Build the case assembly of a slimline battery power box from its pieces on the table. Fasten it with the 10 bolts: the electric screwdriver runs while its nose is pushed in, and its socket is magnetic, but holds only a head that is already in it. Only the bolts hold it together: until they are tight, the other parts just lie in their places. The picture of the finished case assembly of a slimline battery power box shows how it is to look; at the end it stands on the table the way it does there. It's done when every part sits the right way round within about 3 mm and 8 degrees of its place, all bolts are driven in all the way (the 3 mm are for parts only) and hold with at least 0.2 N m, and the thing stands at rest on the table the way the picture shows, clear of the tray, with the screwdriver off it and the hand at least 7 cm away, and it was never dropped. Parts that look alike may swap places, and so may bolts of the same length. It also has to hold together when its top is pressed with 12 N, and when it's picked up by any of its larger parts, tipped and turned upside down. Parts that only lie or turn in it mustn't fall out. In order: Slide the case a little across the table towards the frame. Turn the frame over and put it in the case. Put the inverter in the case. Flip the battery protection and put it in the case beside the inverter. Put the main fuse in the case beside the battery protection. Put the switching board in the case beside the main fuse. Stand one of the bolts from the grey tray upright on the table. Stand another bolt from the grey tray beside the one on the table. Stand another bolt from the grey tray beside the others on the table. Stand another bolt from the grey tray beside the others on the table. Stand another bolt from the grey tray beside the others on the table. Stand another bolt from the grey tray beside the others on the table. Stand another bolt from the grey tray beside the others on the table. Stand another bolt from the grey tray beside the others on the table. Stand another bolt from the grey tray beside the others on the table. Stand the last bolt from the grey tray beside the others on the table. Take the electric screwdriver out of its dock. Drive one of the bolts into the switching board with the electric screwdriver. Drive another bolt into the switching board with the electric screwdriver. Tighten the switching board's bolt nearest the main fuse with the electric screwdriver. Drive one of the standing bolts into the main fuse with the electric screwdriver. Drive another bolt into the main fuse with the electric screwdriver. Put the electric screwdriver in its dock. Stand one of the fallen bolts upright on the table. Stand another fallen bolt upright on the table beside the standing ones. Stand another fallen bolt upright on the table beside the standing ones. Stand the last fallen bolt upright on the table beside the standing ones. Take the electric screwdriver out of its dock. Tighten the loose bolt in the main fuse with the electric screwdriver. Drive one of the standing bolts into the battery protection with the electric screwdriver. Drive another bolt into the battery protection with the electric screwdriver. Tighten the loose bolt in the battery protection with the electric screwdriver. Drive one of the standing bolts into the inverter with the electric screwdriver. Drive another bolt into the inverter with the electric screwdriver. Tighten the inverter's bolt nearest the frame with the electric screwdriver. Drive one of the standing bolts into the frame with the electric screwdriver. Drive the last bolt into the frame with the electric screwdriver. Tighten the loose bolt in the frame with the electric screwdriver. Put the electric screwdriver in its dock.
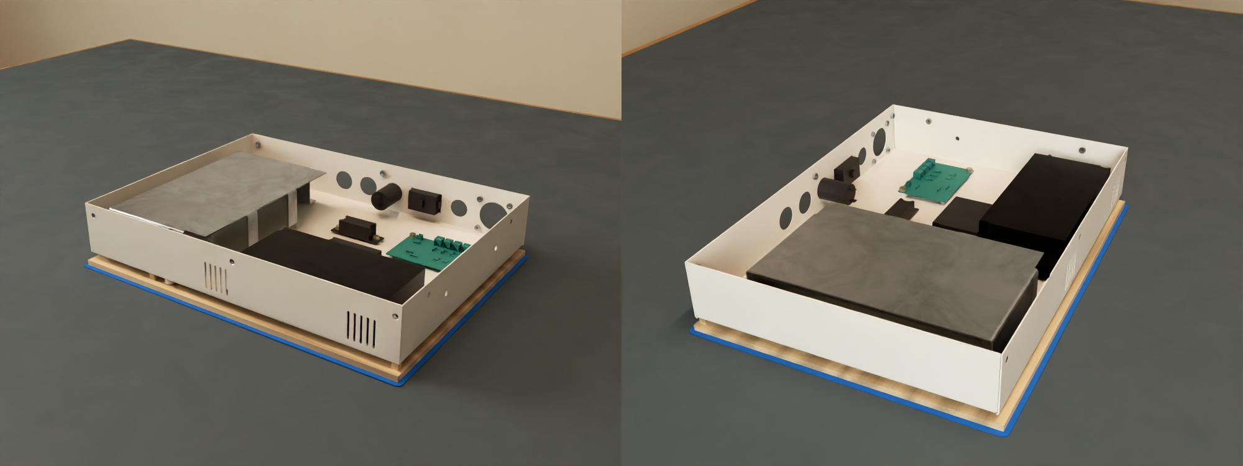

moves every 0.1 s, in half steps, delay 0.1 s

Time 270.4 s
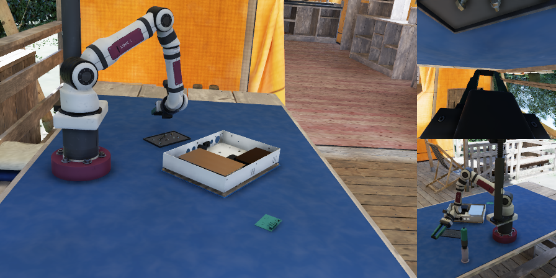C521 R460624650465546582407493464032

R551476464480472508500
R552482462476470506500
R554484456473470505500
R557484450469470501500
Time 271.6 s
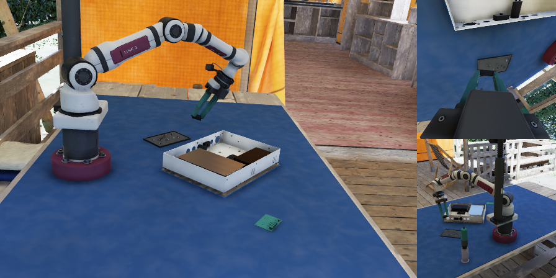C521 R501615609457590495433465434032

R545506418472480456500
R540508416475482452500
R535510416481482451500
R532514418486482451500
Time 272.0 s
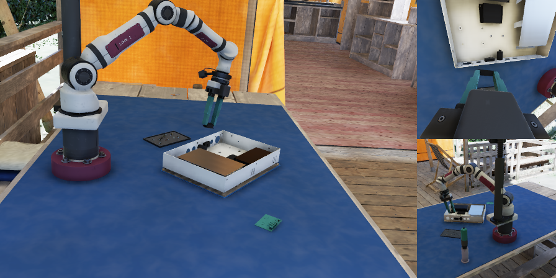C521 R509616593488597477432475431032

R526520421489484454500
R520530426494484458500
R516538435497486463500
R509542452500490473500
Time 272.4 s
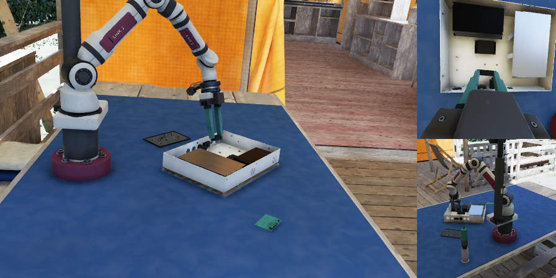C521 R516623575526593473436495423032

R500544470501492484500
R497540486501496493500
R497532495
R497516499
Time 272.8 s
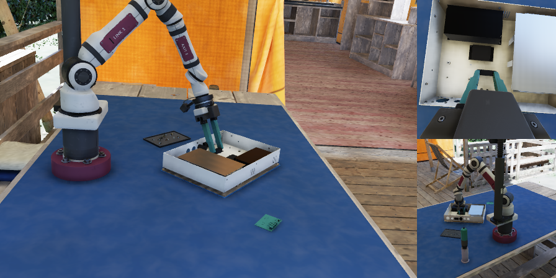C521 R516630571534590475439501421032

hold
hold
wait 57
R500502500
R500506500
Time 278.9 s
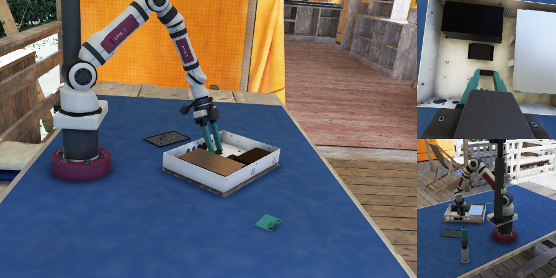C521 R516632571534591475439501421032

R499510498
R499510498
R500510500
hold
